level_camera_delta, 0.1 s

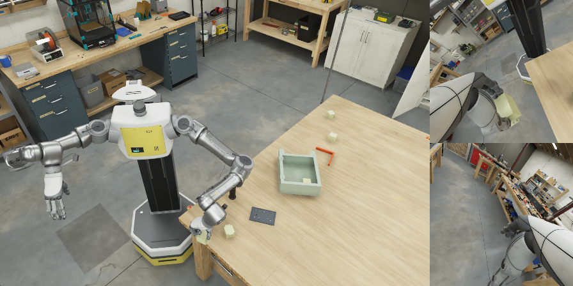R -633 1034 756, 0 100 0, 10 0 -100, 104, tips 9 -10 133, 25 112 135, 7 113 135, -11 113 131. L -74 1311 771, 12 98 -14, 89 -17 -42, 42, tips 14 -22 134, 26 -80 136, 7 -80 136, -11 -47 60. Base. Camera 1554, -1 68 74, 100 1 0

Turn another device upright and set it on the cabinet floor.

R500500500 L502500502501498500485t503459485i497522494m499522492r500500500 B500500500
